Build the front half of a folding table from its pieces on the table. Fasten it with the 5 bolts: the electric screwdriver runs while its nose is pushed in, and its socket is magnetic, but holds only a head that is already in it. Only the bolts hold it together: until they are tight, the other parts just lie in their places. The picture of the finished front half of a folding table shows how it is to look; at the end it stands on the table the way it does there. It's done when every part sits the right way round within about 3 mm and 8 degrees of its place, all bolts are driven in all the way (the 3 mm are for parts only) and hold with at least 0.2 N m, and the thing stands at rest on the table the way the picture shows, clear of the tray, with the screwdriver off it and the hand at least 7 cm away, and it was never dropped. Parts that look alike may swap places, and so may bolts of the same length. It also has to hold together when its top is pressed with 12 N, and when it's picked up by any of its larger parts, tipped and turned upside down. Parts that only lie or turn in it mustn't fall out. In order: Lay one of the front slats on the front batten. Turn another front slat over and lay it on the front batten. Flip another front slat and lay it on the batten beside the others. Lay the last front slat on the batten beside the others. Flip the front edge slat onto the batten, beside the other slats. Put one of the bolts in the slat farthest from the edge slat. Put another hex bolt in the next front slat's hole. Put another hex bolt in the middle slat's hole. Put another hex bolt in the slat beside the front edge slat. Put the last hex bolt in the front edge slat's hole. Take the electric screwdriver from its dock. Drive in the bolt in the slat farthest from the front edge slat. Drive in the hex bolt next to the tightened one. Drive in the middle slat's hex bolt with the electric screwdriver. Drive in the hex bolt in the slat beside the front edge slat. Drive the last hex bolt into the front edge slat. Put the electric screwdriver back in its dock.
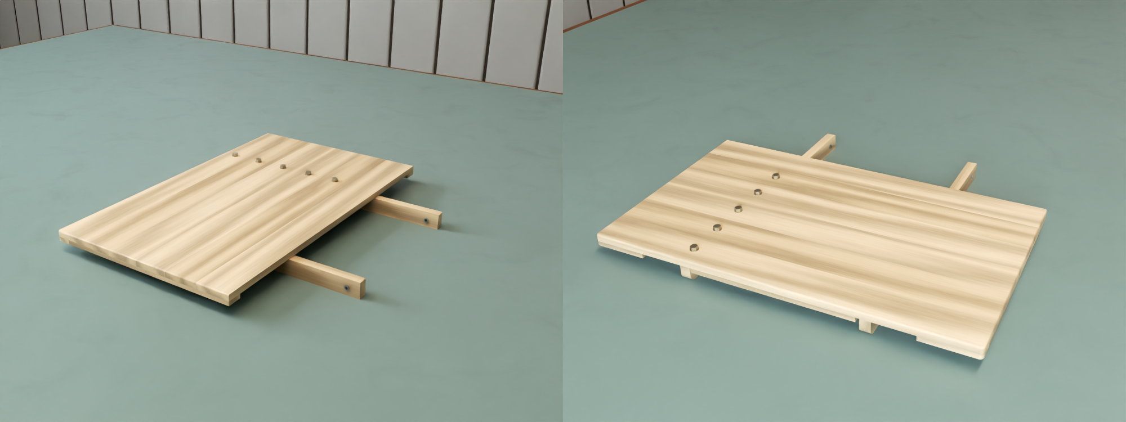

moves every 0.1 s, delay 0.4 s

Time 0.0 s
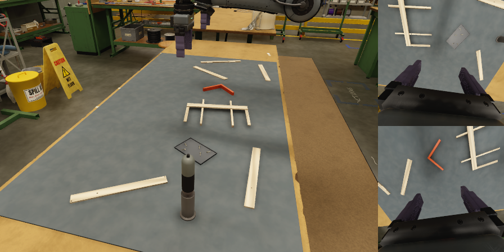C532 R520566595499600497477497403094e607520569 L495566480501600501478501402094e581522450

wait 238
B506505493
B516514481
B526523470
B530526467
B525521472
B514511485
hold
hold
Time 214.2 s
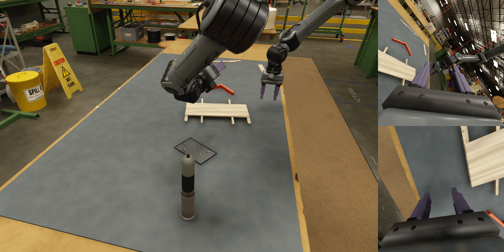C532 R600636536497600501402496520052e664519542 L528581478547501588561428468053e525519376

B505430512
B506431512
B506432512
B505435511
B504438511
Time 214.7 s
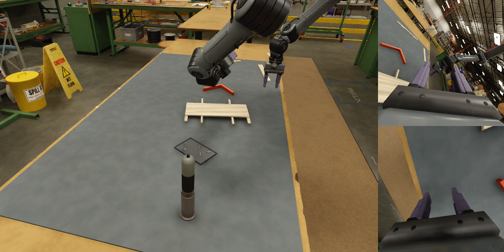C532 R612636572497600501401497515052e676519581 L543581510543501590563428470053e545519409

B504441510
B504444510
B504449509
B504454508
B503459507
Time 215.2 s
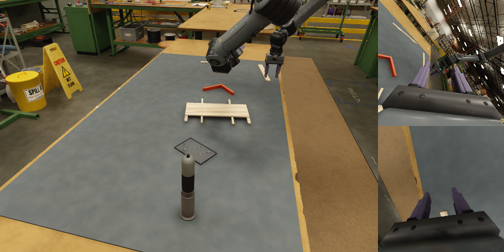C532 R622636606497600501401497511052e685519617 L555581541539501592564428473053e562519440

B502464506
B502470505
B502476504
B501482504
B501488502
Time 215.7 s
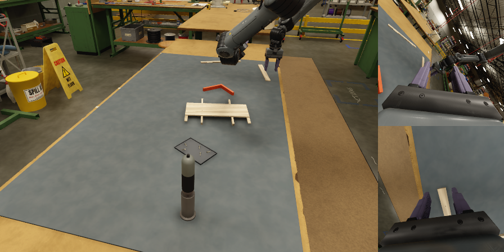C532 R628636631497600501400496508052e690519643 L563581564536501593565428475053e573519462

hold
hold
hold
hold
hold
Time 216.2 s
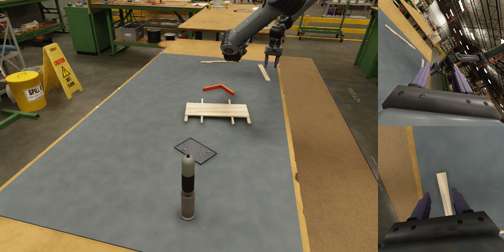C532 R630636641497600501400497506052e692519652 L567581574535501594565428476053e576519469

hold
hold
hold
hold
hold
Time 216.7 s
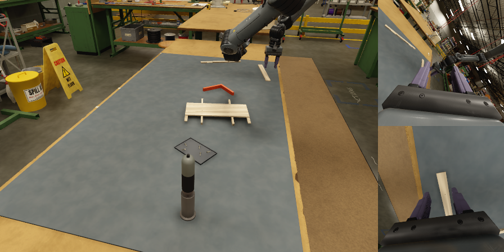C532 R630636640497600501400496506052e692519651 L566581573535501594565428476053e576519469

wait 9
R500501502500500500493
R500505507
R500510514
R500514523
R500519530
R499522533
R498523529
R499521523500499500500
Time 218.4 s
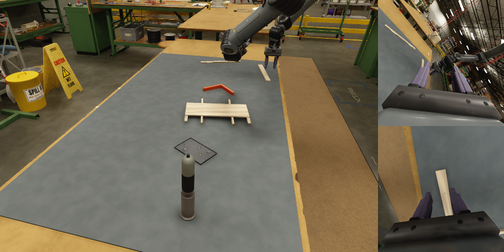C532 R630639645496600501400496506045e689520652 L566581573535501594565428476053e576519469

R500517516
R500511509
R499506503
hold
hold
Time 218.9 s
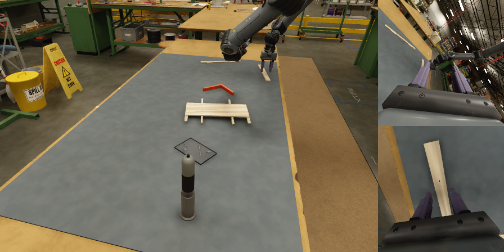C532 R630651661497600501400496506045e678524653 L566581573535501594565428476053e576519469

hold
hold
hold
hold
hold
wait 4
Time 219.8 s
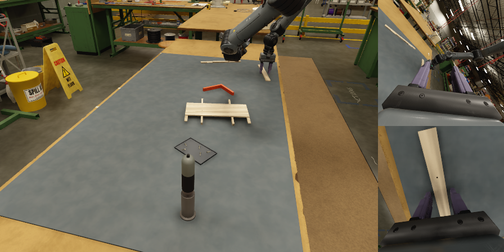C532 R629653662496600501400496506045e676525653 L566581573535501594565428476053e576519469

R500502500
R500504500
R500504500
R500503500
R500503500
R499503500
R499504500
R500500500
hold
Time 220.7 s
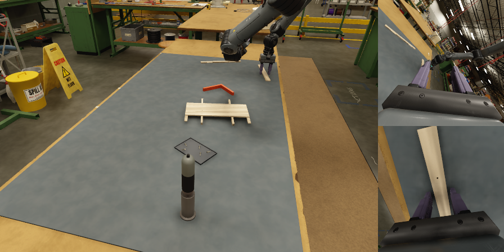C532 R630655662497600501400497506045e675525652 L566581573535501594565428476053e576519469

hold
hold
hold
hold
R499500499
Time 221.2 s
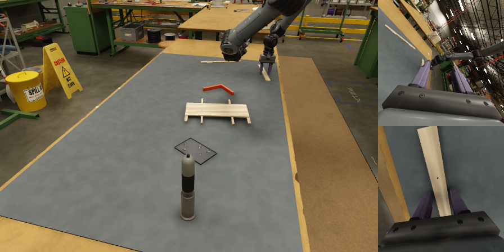C532 R630655662497600501400497506045e675525652 L566581573535501594565428476053e576519469

R499499499
R500498500
hold
R500500500500500500483
hold
R500500500
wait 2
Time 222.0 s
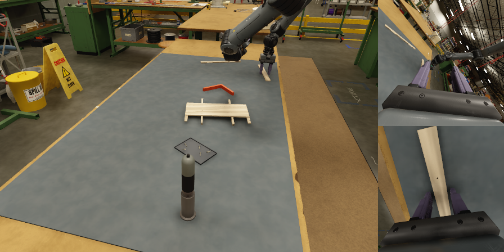C532 R629655662496600501400496506045e675525652 L566581573535501594565428476053e576519469

hold
hold
hold
R500498500500500500497
R500495500
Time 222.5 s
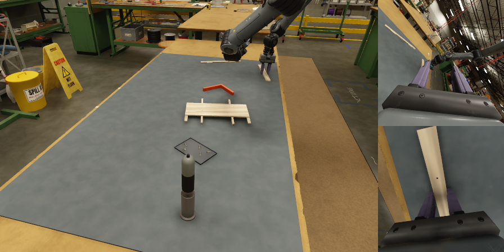C532 R629655662496600501400496506030e675525652 L566581573535501594565428476053e576519469

R500490501
R501482501
R501475501
R501470501
R501471500
R501477499
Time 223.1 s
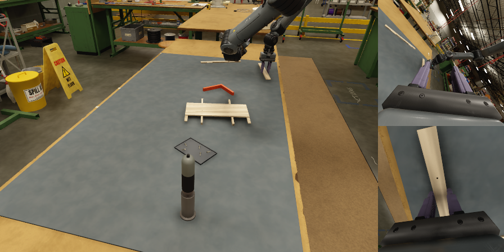C532 R629650662496600501400496506030e680523654 L566581573535501594565428476053e576519469

R500485499
hold
R500499500
hold
hold
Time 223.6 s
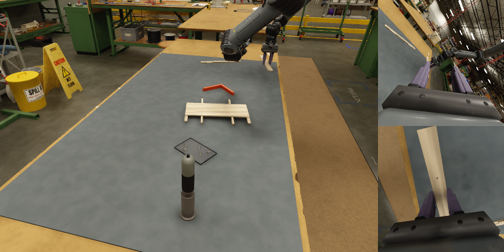C532 R630637662496600501400496506030e688518657 L566581573535501594565428476053e576519469

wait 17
B501503502
B502511508
B504521516
B506530523
B507539528
B508547534
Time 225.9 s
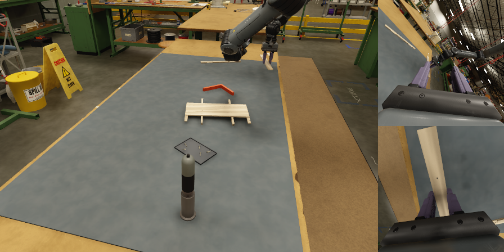C532 R629636662497600501400497505030e687517656 L566581572535500594565428476053e576519467

B509553539
B510558543
B511562546
B511564548
B511565548
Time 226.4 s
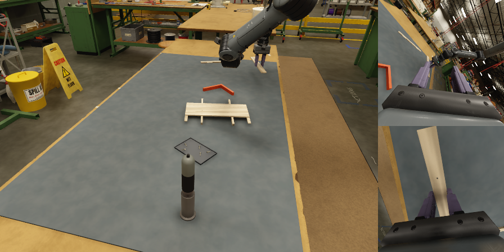C532 R607636641496600500400496494030e664517640 L554581546524501597567428483053e576519440

B511565547
B510563546
B509559544
B509553540
B509547535
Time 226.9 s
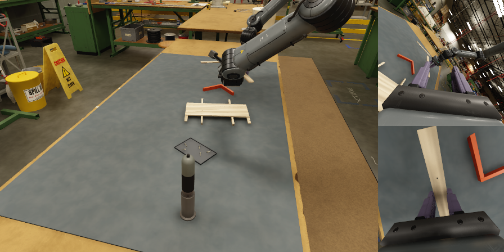C532 R576636602496600499403496476030e631517611 L541581498507501600569428496053e581519397

B507540530
B506532524
B504523517
B503513510
hold
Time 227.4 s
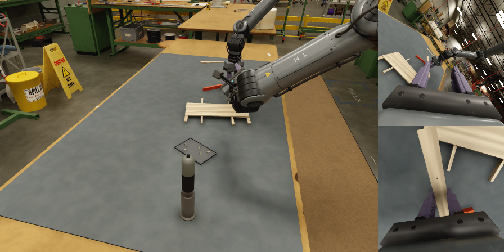C532 R555636564497600499408496462030e610517584 L537580456491501600569428507053e592519365

hold
hold
hold
hold
hold
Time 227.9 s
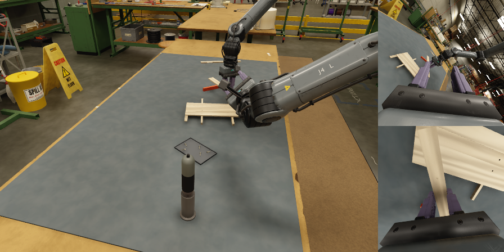C532 R550636553497600499410496457030e605517577 L537581444486501599569428510053e595519358

hold
hold
hold
hold
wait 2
R500500499500499500500
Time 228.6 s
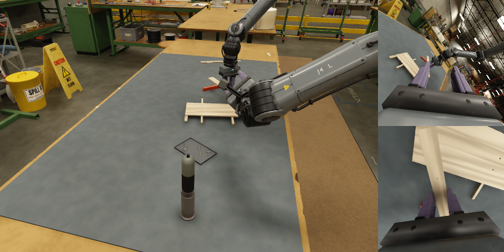C532 R550636553497600499410496457030e605517577 L537581445486501599569428510053e595519358

R499500497499493500500
R497500494498485500500
R495499491498474500500
R494500487497464501500
R492500483496459502500
R492500482496458502500
R492501483497457502500
R492501484497457502500
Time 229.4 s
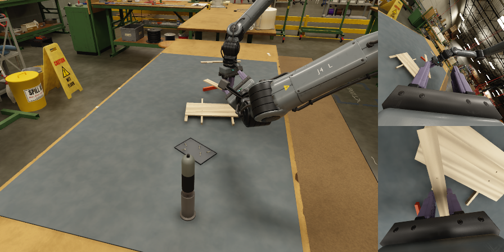C532 R549636549497600495427495432030e599516579 L537581445486501599569428510053e595519358

R491500483497457503500e474498501
R490499484497457504500
R491499484497457504500
R492499483498457504500
R491499483499457504500
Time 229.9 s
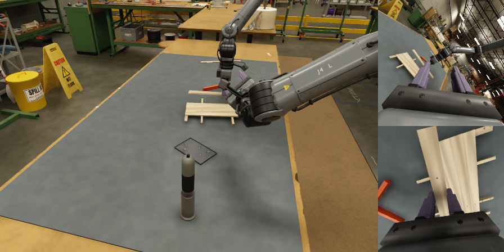C532 R544636539501599487502487401030e586516580 L537581445486501599569428510053e595519358

R491500483499457504500
R491500483499457505500
R491500484499457505500
R491501485499457504500
R491501484500457504500
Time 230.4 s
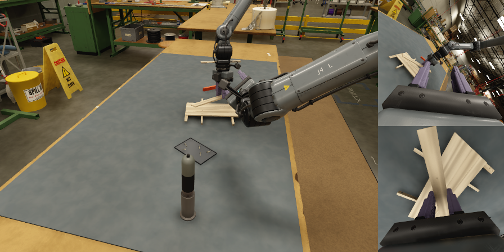C532 R539636530505599486576487436030e574515578 L537581445486501599569428510053e595519358

R492500483500457505500
R492500483501457505500
R492500484501457504500e475497486
R491500483501457504500
R490500485502457504500
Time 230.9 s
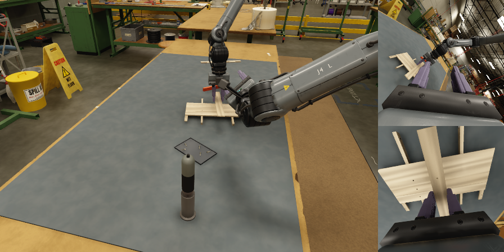C532 R534636520506599489599495515030e562515572 L537581445486501599569428510053e595519358

R491500486503458503500
R491499486503460503500
R491500487503463503500
R494500491503473502500
R497499494502483501500
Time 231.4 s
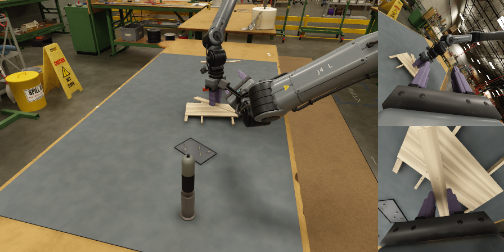C532 R530637512504600497555500584030e549514563 L537581445486501599569428510053e595519358

R499499498501492500500
hold
R500500500
hold
hold
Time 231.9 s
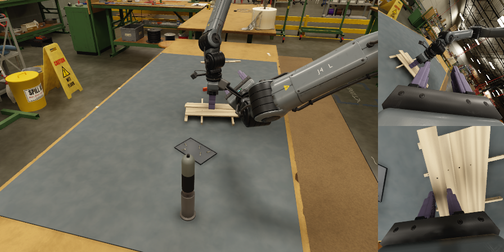C532 R526636506500600503505497600030e543513556 L537581445486501599569428510053e595519358

hold
hold
hold
hold
R500500500500499500500
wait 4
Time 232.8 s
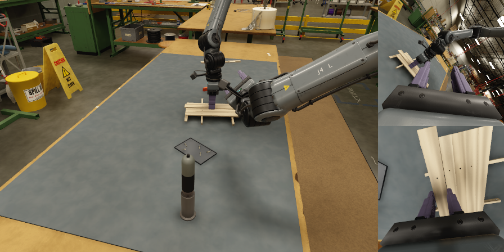C532 R526636506501600503504497600030e543513556 L537581445486501599569428510053e595519358

hold
R500503500
R500507500
R500514500
R500521499
R500522499
R500518499
R500513500
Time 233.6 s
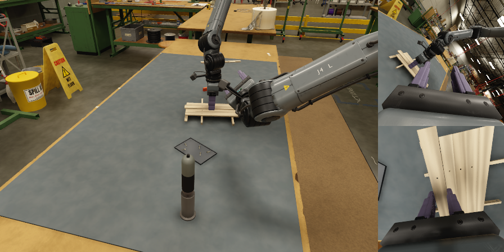C532 R526639506501600503504497600030e543514554 L537581445486501599569428510053e595519358

R499507500
R499504501
R500504501
R500504500
R500504500
